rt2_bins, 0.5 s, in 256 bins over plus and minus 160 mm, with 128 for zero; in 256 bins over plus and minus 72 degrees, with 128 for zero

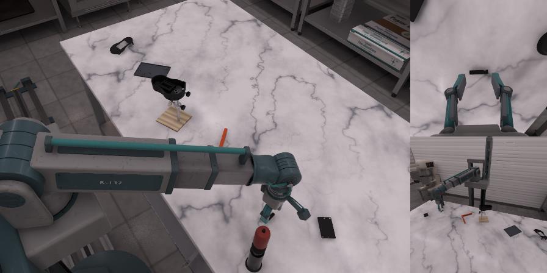R 578 -262 42, 0 1 -100, -99 -17 0, 52. Base. Camera 136 -548 972, 37 54 -76, 82 -57 0

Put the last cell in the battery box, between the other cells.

0 128 128 117 127 128 128 126 128 128 128
